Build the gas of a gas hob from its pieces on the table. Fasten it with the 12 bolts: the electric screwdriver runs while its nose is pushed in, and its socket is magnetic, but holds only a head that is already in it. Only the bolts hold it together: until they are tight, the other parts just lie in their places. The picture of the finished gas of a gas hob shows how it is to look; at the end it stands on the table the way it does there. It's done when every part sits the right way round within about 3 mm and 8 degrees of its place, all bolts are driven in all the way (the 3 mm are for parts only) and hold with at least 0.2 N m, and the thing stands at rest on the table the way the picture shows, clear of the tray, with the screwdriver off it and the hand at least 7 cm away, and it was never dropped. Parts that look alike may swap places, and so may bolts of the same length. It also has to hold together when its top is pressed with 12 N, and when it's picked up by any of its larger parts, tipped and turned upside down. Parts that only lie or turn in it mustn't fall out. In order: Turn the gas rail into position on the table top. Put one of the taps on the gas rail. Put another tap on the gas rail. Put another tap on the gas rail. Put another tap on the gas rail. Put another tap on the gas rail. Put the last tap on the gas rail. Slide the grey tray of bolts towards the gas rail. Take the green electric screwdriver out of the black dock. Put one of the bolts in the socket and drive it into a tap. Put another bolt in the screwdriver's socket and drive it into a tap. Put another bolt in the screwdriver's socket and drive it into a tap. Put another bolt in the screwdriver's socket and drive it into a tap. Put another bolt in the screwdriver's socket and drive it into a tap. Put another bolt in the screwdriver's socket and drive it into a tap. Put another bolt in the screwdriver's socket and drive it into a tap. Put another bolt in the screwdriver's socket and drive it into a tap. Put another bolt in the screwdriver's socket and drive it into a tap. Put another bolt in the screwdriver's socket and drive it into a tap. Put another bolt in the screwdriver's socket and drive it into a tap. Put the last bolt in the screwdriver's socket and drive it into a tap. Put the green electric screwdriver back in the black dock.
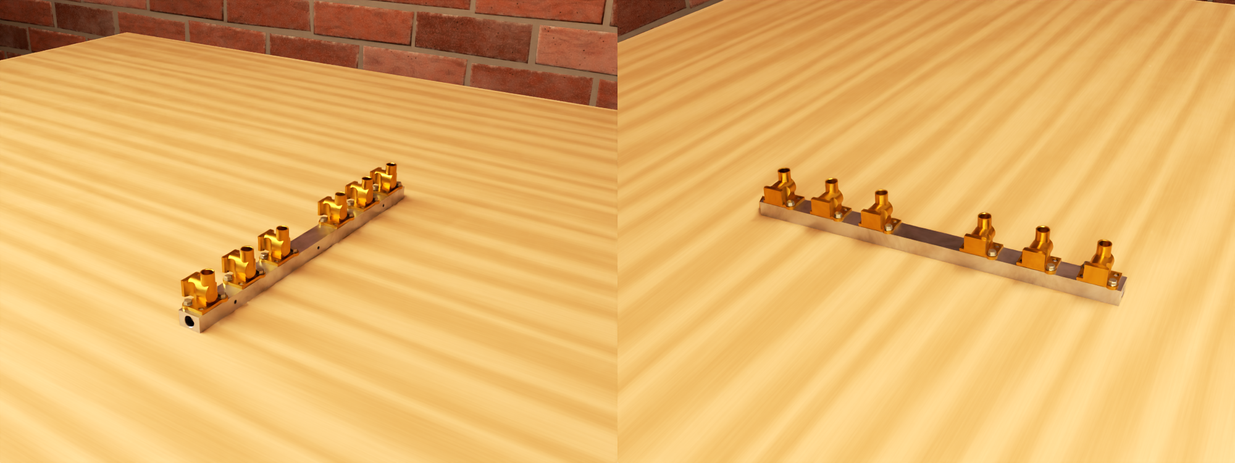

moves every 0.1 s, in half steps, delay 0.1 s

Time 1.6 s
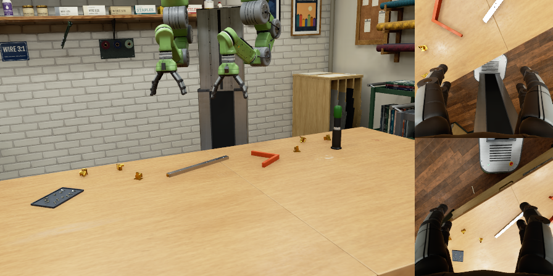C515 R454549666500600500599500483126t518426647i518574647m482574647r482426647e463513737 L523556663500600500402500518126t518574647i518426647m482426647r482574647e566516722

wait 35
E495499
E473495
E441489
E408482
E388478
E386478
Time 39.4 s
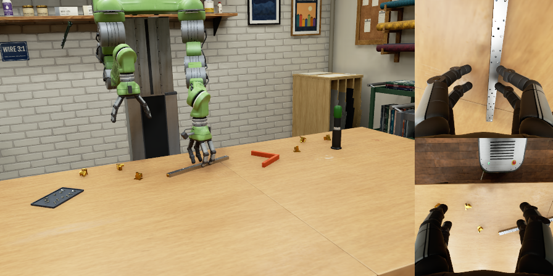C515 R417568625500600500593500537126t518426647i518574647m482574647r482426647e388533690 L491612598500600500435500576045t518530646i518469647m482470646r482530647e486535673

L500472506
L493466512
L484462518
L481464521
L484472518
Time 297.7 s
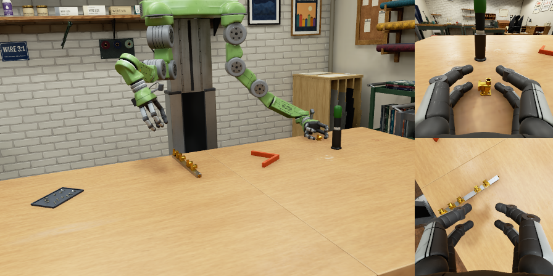C515 R451571595542591494486500401041t519471646i518529646m482528647r482471647e438524675 L635613689511515402401500489043t519530647i518471647m482469646r482531647e566558745

hold
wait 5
L497494501
L499480502
L501462503501500498500
L503446499507504488500
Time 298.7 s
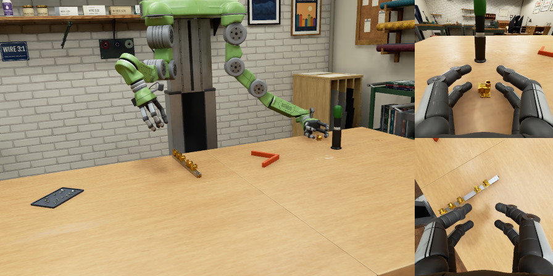C515 R451571595542591494486500401041t519471646i518529646m482528647r482471647e438524675 L635611689511516402401500489045t519530647i518470647m482469646r482531647e565558745

L500440496513510473500
L500458496523520453500
L500482496534528436500
L500496496537532426500
L499500497537534426500t500501500
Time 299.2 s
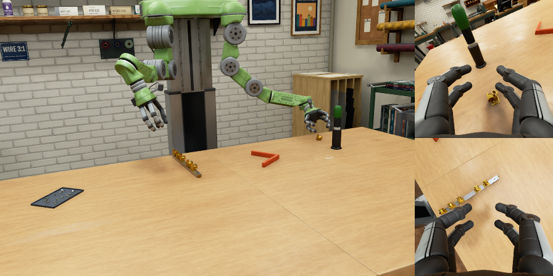C515 R451571595542591494486500401041t519471646i518529646m482528647r482471647e438524675 L636602688505533406408538508045t519530647i518470647m482469646r482531647e560557744

L499500497536538428500
L498500495536540428500
L500500496535546432500
L500500496535550437500
L500498494534552440500
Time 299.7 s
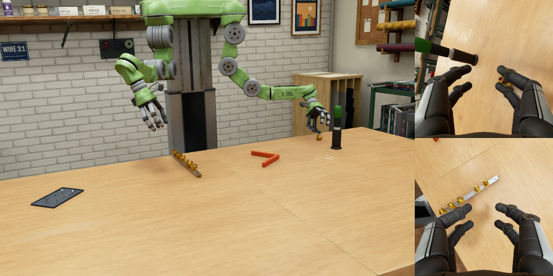C515 R451571595542591494486500401041t519471646i518529646m482528647r482471647e438524675 L636603687502562421466574558045t519531647i518470647m482469646r482531647e558557741

L500500494534554445500
L500500494534558447500
L500500494534562451500
L500500494533566455500
L502498494534570457500
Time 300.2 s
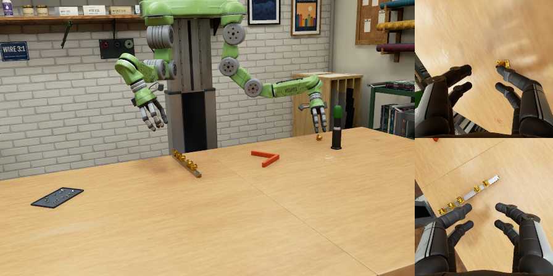C515 R451571595542591494486500401041t519471646i518529646m482528647r482471647e438524675 L636604685499583443537553577046t519531647i518470647m482469646r482531647e561556737

L500500494532574461500
L498500493533576466500
L498500493533576470500
L500498494532574474500
L500500496528568479500
